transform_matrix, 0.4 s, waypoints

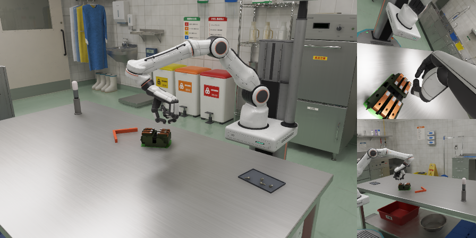R 555 -198 109, 12 13 -98, -65 76 2, 0, tips 24 53 155, 26 80 157, 9 62 106, -14 58 93, -31 56 84. Base. Camera 1534 721 598, -72 -62 -33, -65 76 -1
matrix: -0.747 -0.653 0.123 0.555 -0.640 0.757 0.133 -0.198 -0.180 0.021 -0.983 0.109; gripper: 0.000; thumb: 0.024 0.053 0.155; index: 0.026 0.080 0.157; middle: 0.009 0.062 0.106; ring: -0.014 0.058 0.093; little: -0.031 0.056 0.084
base: 0.000 0.000 0.000

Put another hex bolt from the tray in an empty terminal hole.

matrix: -0.873 -0.412 0.261 0.558 -0.354 0.903 0.242 -0.158 -0.335 0.119 -0.935 0.117; gripper: 0.001; thumb: 0.024 0.050 0.155; index: 0.025 0.083 0.157; ring: -0.014 0.058 0.094; little: -0.030 0.056 0.084
